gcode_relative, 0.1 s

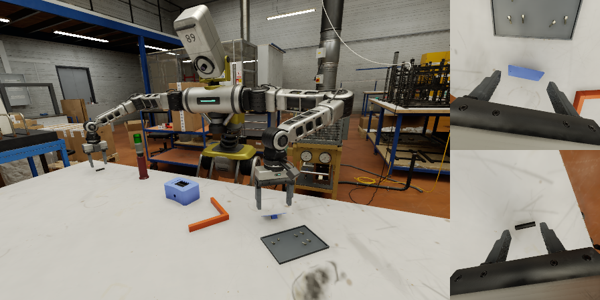R 266 -639 40, 0 -1 -100, -95 32 0, 56. L 346 356 55, -1 0 -100, 57 -82 0, 88. Base. Camera 934 491 406, -86 -44 -28, -44 90 -5

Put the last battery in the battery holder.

T1 G91 G1 X0.4 Y0.9 Z-2.0
